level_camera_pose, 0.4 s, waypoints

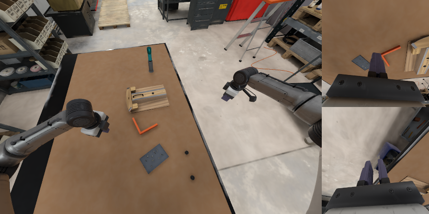R 401 544 384, -1 100 0, -65 0 -76, 16. L -269 497 162, 1 100 -1, 20 0 98, 0. Base. Head 0 60. Camera 710, 0 87 50, 100 0 0
R600636346499600500435500424016 L433624291501600499520500598000 B500500500 E500500

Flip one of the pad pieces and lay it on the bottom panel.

R600636346500600500435499424016 L433624291501600500520500598000 B495525354
